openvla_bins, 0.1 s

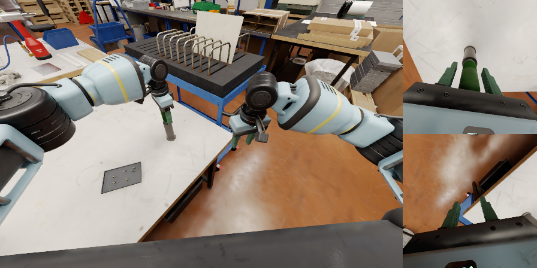R 144 31 483, 0 65 76, -96 20 -17, 46. L -154 -76 592, 0 65 76, -57 -62 54, 56. Base. Camera 541, 0 -65 -76

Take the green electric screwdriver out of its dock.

128 128 128 128 128 128 106 128 128 128 128 128 128 38 128 128 128
